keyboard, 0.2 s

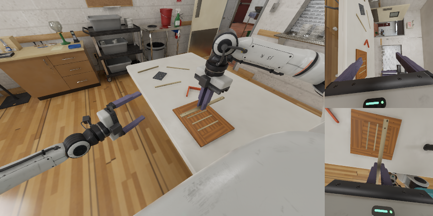R 182 353 355, 0 100 0, 47 0 -88, 13. L -103 355 349, 66 9 75, -1 -99 12, 128. Base. Head -28 46. Camera 577, 0 72 69, 100 0 0

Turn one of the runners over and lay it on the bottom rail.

R> x13 L> d59 r2 s21 i4 e7 l1
